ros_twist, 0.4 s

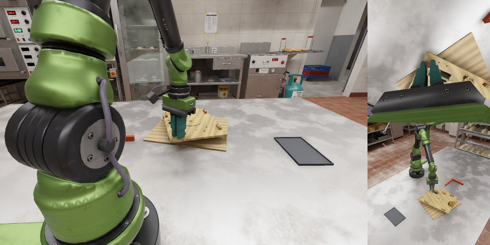R 308 -117 49, -4 3 -100, 67 74 0, 12. Camera -174 -122 314, 90 -2 -43, -3 -100 -1

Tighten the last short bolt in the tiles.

twist: {linear: {x: -0.003, y: -0.009, z: -0.001}, angular: {x: 0.00, y: 0.00, z: 0.69}}
gripper: {position: 0.012}
